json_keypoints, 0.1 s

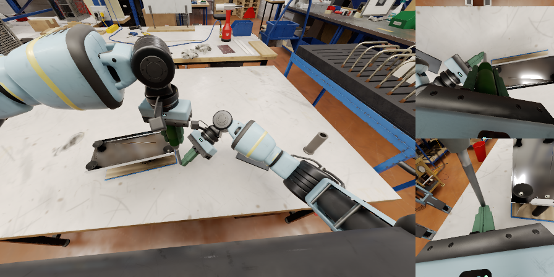R 469 61 94, -43 73 -53, 86 50 0, 0. L 466 72 237, 0 1 -100, 22 98 0, 30. Base. Camera 193 -6 544, 65 -5 -76, -8 -100 0
{"right": {"points": [520.0, -26.7, 157.8, 460.1, 56.0, 94.0, 477.4, 66.1, 93.9]}, "left": {"points": [466.3, 71.2, 356.8, 471.4, 96.4, 236.9, 460.3, 47.2, 236.7]}, "base": [0.0, 0.0, 0.000]}

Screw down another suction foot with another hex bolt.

{"right": {"points": [519.7, -26.4, 158.4, 459.8, 56.5, 94.8, 477.1, 66.6, 94.8]}, "left": {"points": [466.4, 71.8, 356.6, 468.0, 81.9, 236.6, 463.5, 61.4, 236.7]}, "base": [-0.1, -0.1, 0.000]}
